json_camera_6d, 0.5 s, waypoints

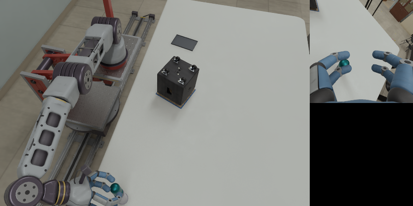R -121 275 691, 78 22 58, 47 40 -79, 48, tips 19 -32 133, 18 32 133, -18 32 133, -18 -32 133. Base. Camera 1001, 0 -54 -84
{"arm": {"position": [-0.121, 0.275, 0.691], "rotation": [0.405, -0.891, -0.208, 0.472, 0.398, -0.787], "gripper": 0.048, "thumb": [0.019, -0.032, 0.133], "index": [0.018, 0.032, 0.133], "middle": [-0.018, 0.032, 0.133], "ring": [-0.018, -0.032, 0.133]}, "base": [0.000, 0.000, 0.000]}

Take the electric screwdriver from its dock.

{"arm": {"position": [-0.127, 0.267, 0.702], "rotation": [0.154, -0.943, 0.295, 0.824, -0.042, -0.565], "gripper": 0.090, "thumb": [0.019, -0.054, 0.147], "index": [0.018, 0.055, 0.147], "middle": [-0.018, 0.054, 0.147], "ring": [-0.018, -0.054, 0.147]}, "base": [0.000, 0.000, 0.000]}
